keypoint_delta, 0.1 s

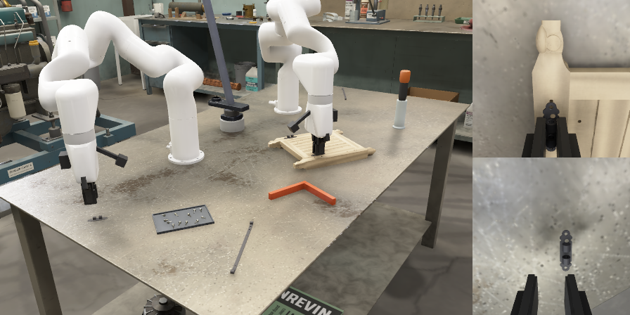R -403 523 1015, 0 100 0, 20 0 -98, 22. L 248 528 1302, 1 100 0, -35 1 94, 9. Camera 596, -1 39 92, 100 3 0

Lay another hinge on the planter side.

R500500500 L500504500503500492497500508
